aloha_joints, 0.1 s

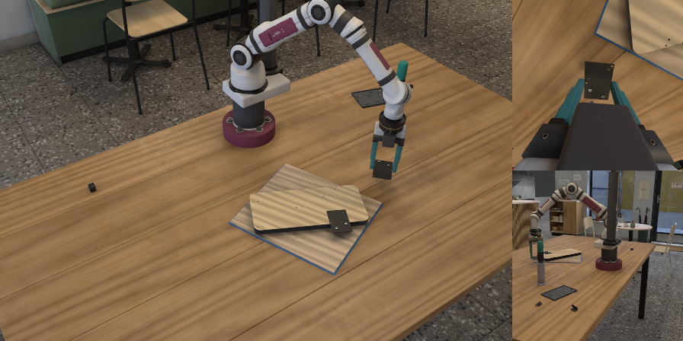R joints -23 45 89 -13 53 57, 419 181 64, 0 1 -100, -74 -67 -1, 51. Camera 1183 -754 1045, -63 42 -65, 55 83 0
[-0.405, 0.787, 1.553, -0.235, 0.930, 0.990, 0.64]

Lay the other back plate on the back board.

[-0.308, 0.724, 1.668, -0.231, 0.873, 0.804, 0.51]
